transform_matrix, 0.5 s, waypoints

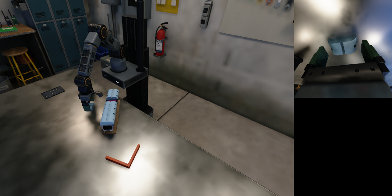R 501 203 791, 1 0 -100, 70 71 0, 94. Base. Camera 835 1017 1476, -60 -51 -62, -66 75 2
matrix: -0.710 0.705 0.007 0.501 0.704 0.710 -0.005 0.203 -0.008 0.001 -1.000 0.791; gripper: 0.094
base: 0.000 0.000 0.000

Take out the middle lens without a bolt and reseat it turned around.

matrix: -0.704 0.711 0.000 0.501 0.711 0.704 0.006 0.204 0.004 0.004 -1.000 0.775
